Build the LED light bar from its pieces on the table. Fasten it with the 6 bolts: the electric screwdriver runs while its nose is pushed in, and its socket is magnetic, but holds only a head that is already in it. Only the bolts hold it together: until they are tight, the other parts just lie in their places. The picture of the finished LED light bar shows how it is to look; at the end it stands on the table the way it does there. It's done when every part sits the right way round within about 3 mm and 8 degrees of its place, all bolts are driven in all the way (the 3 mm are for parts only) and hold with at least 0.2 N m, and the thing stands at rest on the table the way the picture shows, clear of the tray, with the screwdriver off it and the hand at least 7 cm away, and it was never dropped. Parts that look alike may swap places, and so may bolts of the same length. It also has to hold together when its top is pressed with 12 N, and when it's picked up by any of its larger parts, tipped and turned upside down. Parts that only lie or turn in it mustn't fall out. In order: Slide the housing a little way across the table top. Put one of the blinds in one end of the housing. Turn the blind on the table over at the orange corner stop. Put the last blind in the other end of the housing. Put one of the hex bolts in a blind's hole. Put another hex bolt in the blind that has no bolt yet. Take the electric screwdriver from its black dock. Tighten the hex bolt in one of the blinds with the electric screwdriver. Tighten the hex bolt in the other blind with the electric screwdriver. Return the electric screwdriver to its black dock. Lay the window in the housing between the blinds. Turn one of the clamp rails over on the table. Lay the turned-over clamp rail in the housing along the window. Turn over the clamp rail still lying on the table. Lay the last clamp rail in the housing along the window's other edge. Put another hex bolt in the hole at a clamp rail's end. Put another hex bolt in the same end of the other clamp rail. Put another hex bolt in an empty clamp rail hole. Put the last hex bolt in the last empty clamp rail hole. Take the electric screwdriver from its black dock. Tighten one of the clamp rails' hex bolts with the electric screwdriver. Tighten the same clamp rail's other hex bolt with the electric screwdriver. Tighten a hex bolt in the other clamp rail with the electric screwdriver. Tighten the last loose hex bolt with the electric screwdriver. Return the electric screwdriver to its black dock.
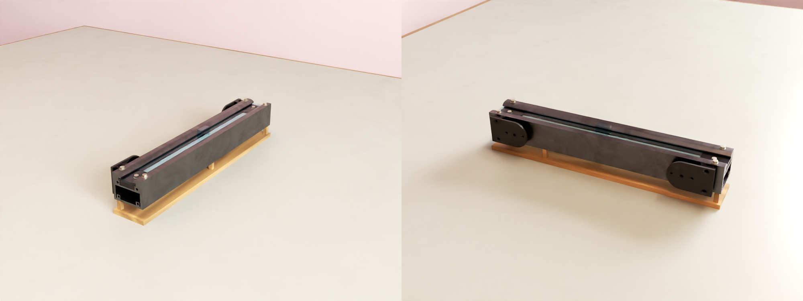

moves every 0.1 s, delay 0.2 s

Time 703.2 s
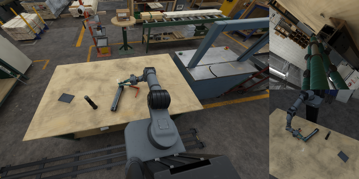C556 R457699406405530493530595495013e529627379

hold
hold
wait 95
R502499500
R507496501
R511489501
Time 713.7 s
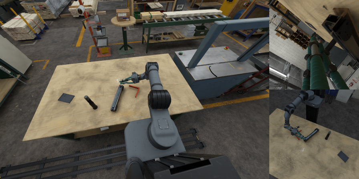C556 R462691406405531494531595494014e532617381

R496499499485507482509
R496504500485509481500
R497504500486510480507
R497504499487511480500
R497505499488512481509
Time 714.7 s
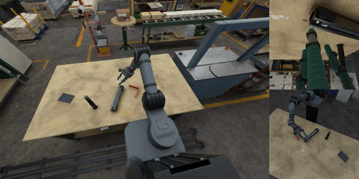C556 R460687405444583495566541437057e511581373

R497504499495517481507
R498504498496518480500
R498503499497518480509
R498504499498518481500
R499504500499516483503
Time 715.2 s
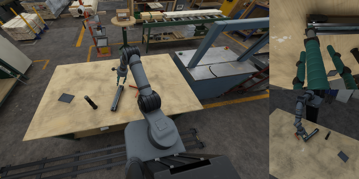C556 R458689405476597497552511415074e495578367

R500502501500512486500
R501502500501508490500
hold
hold
R501500500500500500500
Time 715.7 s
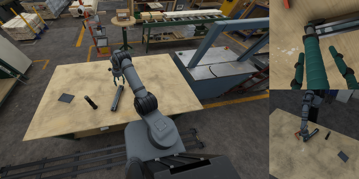C556 R458691405499600499532500405082e482583363

R500500500
hold
hold
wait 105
R503500501500502500495
R509500505500505500500
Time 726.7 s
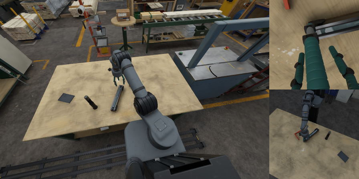C556 R458691405500600500532500405082e481583362

R518500510500509500484
R528500516500513500500
R536500520500517500479
R539500522500519500500
R539501523500519500481
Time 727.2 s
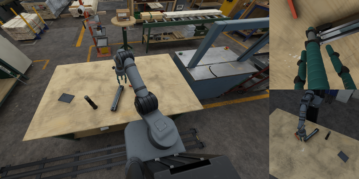C556 R467691410500600500516500401062e486583365

R536501521500518500500
R531500518500515500490
R521500513500510500500
R513500508500506500500
R505499503500503500500
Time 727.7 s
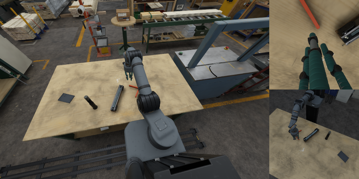C556 R486691421499600499484499401035e499587372

hold
hold
hold
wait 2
B500506500
B500519500
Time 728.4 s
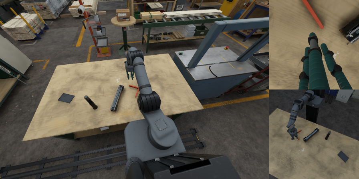C556 R488691422499600499480499402034e501588373

B500534500
B500547500
B501555500
B501558500
R500501501 B500555500
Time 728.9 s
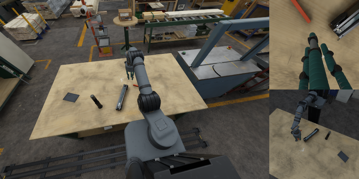C556 R488691422499600499480499402034e504588373

B500548500
B500537500
R503500501500500500500 B500524500
hold
hold
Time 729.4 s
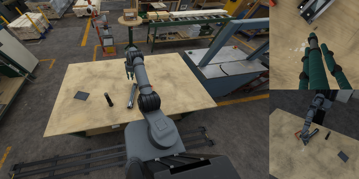C556 R489691423500600499480499402034e503588373

hold
hold
hold
hold
hold
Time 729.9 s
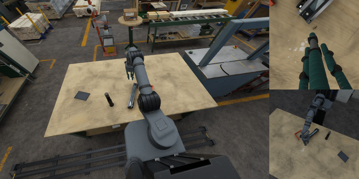C556 R488691423500600499480499402034e501588373

hold
hold
hold
hold
hold
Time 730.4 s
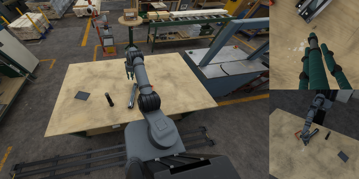C556 R488691423500600499480499402034e501588373

hold
R500502500
R500509500
R500517500
R500524500
R500528500
R500529500
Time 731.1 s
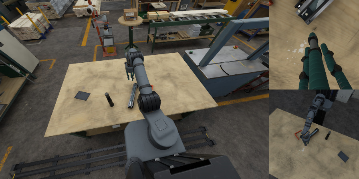C556 R488695423500600499480499402034e501591374

R500527500
R500522500
R500515500
R500508500
hold
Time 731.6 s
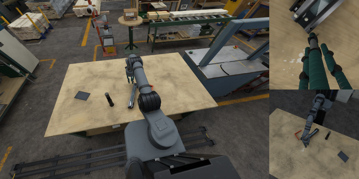C556 R488709422500600499480499402034e501602376

hold
hold
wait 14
R500500500500500500483
R500501500
R500503500
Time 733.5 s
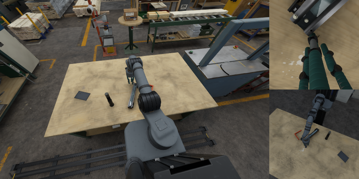C556 R488711422500600499480499402034e501604376

R500504500
R500504500
R501504500
R501504500
R500504501
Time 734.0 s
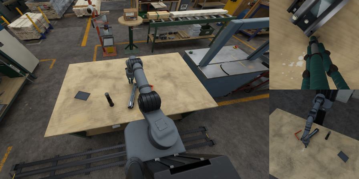C556 R488712422500600499480499402017e501605376

R500505501
R500504500
R500503500
hold
R500501500
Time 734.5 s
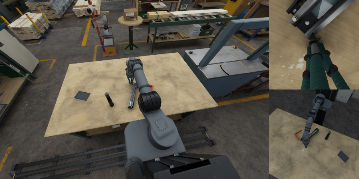C556 R489715422500600499480499402017e501607376

R500501500
R500502500
hold
R500501500
R500502500
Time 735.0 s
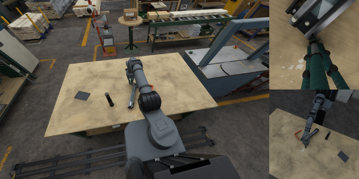C556 R489716423500600499480499402017e501608376

hold
R500500500
hold
hold
hold
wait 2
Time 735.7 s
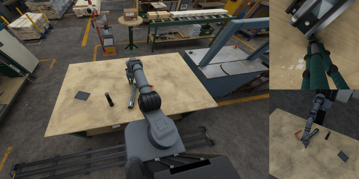C556 R489716423500600499480499402017e501608376

R500500500500500500492
hold
hold
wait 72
R500498500
R500491500
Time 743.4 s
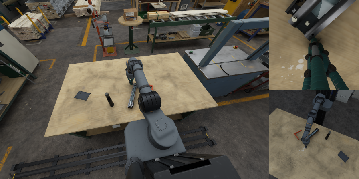C556 R489716422500600499480499402010e501608376

R500482500
R501469499501498501500
R501462498501495504500
R503466497502489509500
R504476496503484512500
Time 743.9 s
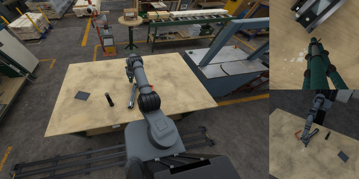C556 R489708422499600500482500402010e501600375

R505486497504482514500
R504491497506481515500
R504494496507481515500
R505495496508481515500
R505495496510481515500
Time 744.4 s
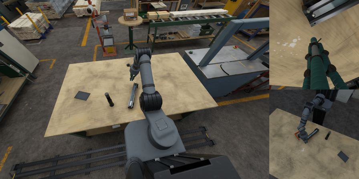C556 R490696421477597505509507401010e512584374

R505495496511482515500
R504494497512483515500
R504494497513483514500
R505494497514484514500
R505494496514485514500
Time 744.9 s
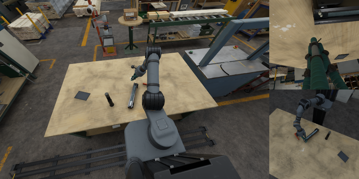C556 R492692419447584511539535415010e528582375

R505493496515486514500
R504493496517486513500
R505494496518487513500
R505494496518488513500
R506494497519489513500
